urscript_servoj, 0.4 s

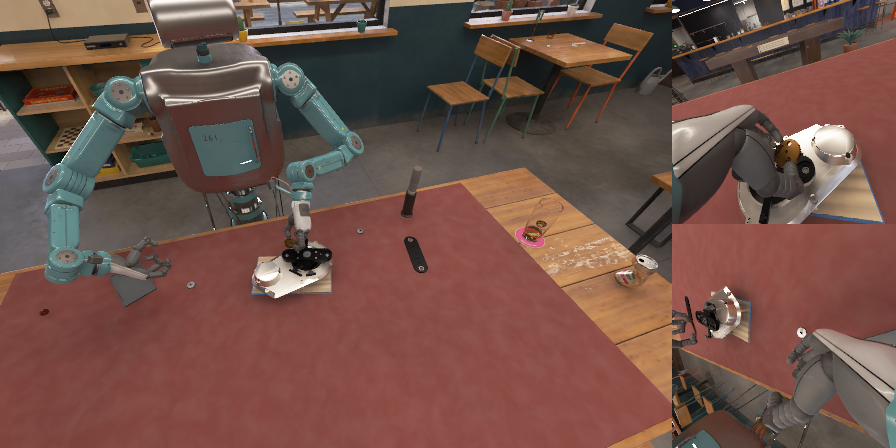R joints 44 46 -42 70 111 -94 52, 416 -227 145, -60 80 -1, 29 21 -93, 32, tips 15 14 109, 15 80 110, 6 43 74. L joints 29 39 -42 122 19 -71 76, 475 135 120, 9 -42 -90, -98 -21 0, 22, tips 17 -22 107, 17 -73 108, 6 -45 63. Torso joints 314. Base. Camera 1122 76 850, -67 21 -71, 29 96 1
servoj([0.7737, 0.8000, -0.7351, 1.2238, 1.9386, -1.6388, 0.9119]) # right
rq_move(169) # right
set_thumb([0.015, 0.014, 0.109]) # right
set_index([0.015, 0.080, 0.110]) # right
set_middle([0.006, 0.043, 0.074]) # right
servoj([0.5015, 0.6814, -0.7406, 2.1258, 0.3345, -1.2350, 1.3179]) # left
rq_move(197) # left
set_thumb([0.017, -0.022, 0.107]) # left
set_index([0.017, -0.073, 0.108]) # left
set_middle([0.006, -0.045, 0.063]) # left
set_torso([0.314])
set_base([0.000, 0.000, 0.0000])

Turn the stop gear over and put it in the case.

servoj([0.7390, 0.9179, -0.6862, 1.3350, 1.9166, -1.6287, 0.7797]) # right
rq_move(168) # right
set_middle([0.006, 0.044, 0.074]) # right
servoj([0.5861, 0.7419, -0.7808, 1.9919, 0.3687, -1.2948, 1.1400]) # left
rq_move(236) # left
set_thumb([0.017, -0.028, 0.106]) # left
set_index([0.017, -0.067, 0.106]) # left
